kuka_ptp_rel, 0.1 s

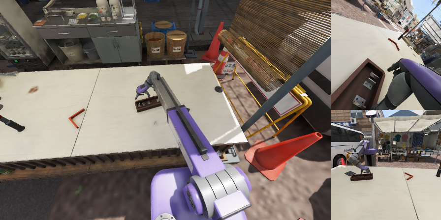R joints -13 78 307 41 -79 -99, 769 297 832, 2 8 -100, -22 97 7, 65, tips 15 -10 122, 16 103 119, 6 37 87, -9 31 78, -18 32 70. Torso joints 683. Base. Head -5 54. Camera 30 166 1653, 58 -5 -81, -9 -100 0

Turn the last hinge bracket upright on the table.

PTP_REL {A1 -0.08, A2 0.26, A3 1.4, A4 -0.10, A5 1.63, A6 3.26}
GRIP(57.2)
SET_thumb({thumb_x 0.0, thumb_y 3.7, thumb_z 0.0})
SET_index({index_x -0.1, index_y -3.1, index_z 1.0})
